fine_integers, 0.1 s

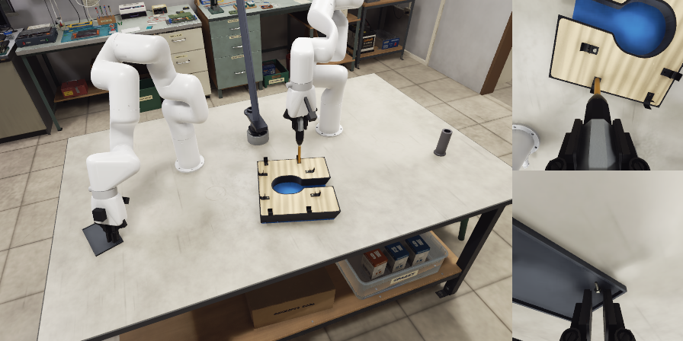R 384 -646 35, 26 -15 -95, 50 86 0, 11. L 275 81 224, -1 0 -100, 0 -100 0, 29. Camera 1276 -384 923, -74 21 -64, 32 95 -6
38376,-64605,3528,7404,27417,-1131,1099,27502,8112,22445,-31385,-21,183,2863

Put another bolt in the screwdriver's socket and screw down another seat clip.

38378,-64602,3228,7403,27412,-1144,1099,27455,8141,22113,-31390,-16,265,92
